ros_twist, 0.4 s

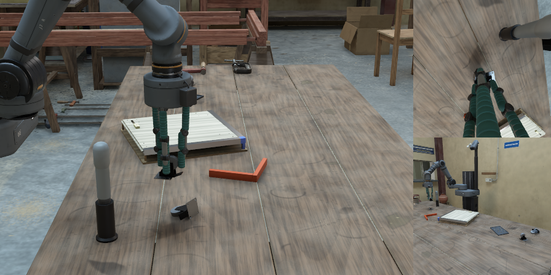R 515 -135 150, 0 0 -100, -96 -29 0, 37. Base. Camera 586 -1400 649, 1 94 -33, 100 -1 -1

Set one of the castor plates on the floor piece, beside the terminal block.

twist: {linear: {x: -0.046, y: 0.219, z: 0.000}, angular: {x: 0.00, y: 0.00, z: 0.18}}
gripper: {position: 0.029}
cmd_vel: {linear: {x: 0.000, y: 0.000}, angular: {z: 0.000}}
